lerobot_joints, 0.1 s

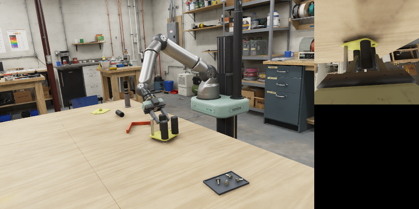R joints 23 50 40 104 44 38 -123, 551 240 73, -1 82 -57, -100 -1 0, 47. Torso joints 430. Base. Camera 1100 1181 426, -47 -85 -24, -86 50 -7
{"j1.pos": 23.0, "j2.pos": 49.8, "j3.pos": 39.8, "j4.pos": 103.8, "j5.pos": 44.0, "j6.pos": 38.3, "j7.pos": -122.5, "grip.pos": 43, "t1.pos": 430.0, "forward.pos": 0.0, "left.pos": 0.0, "turn_left.pos": 0.0}

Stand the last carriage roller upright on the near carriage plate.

{"j1.pos": 23.3, "j2.pos": 49.4, "j3.pos": 39.7, "j4.pos": 103.7, "j5.pos": 43.8, "j6.pos": 38.8, "j7.pos": -122.3, "grip.pos": 43, "t1.pos": 430.1, "forward.pos": 0.0, "left.pos": 0.2, "turn_left.pos": 0.0}
